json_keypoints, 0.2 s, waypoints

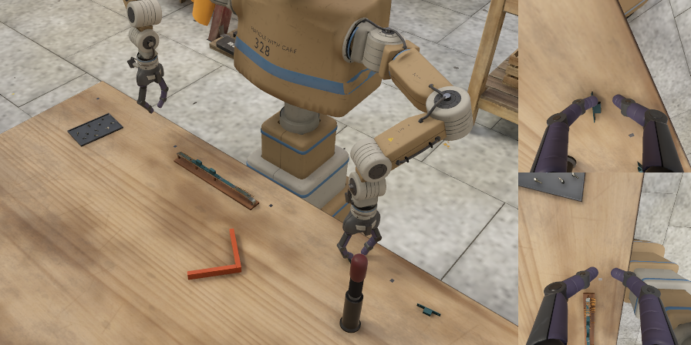R 332 -296 111, -1 -1 -100, -100 -1 1, 18, tips 0 -18 146, 0 17 147. L 342 457 23, 0 0 -100, -87 49 0, 21, tips 0 20 146, 0 -18 145. Base. Camera 1225 938 1178, -55 -50 -67, -66 75 -1
{"right": {"points": [333.8, -295.3, 231.2, 351.3, -296.2, 110.9, 312.9, -296.6, 111.4], "thumb": [0.0, -17.8, 145.8], "index": [0.0, 17.2, 146.8]}, "left": {"points": [342.0, 457.5, 142.6, 323.8, 467.4, 22.7, 359.7, 447.2, 22.6], "thumb": [0.0, 20.1, 145.5], "index": [0.0, -17.7, 145.5]}, "base": [0.0, 0.0, 0.000]}

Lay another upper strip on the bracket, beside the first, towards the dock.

{"right": {"points": [333.9, -295.1, 231.1, 351.6, -296.0, 110.8, 312.9, -296.3, 111.4], "thumb": [0.0, -18.4, 145.8], "index": [0.0, 17.6, 147.0]}, "left": {"points": [348.4, 454.3, 139.1, 328.9, 464.8, 19.1, 366.9, 443.4, 19.0], "thumb": [0.0, 20.2, 145.5], "index": [0.0, -19.9, 146.5]}, "base": [0.0, 0.1, 0.000]}
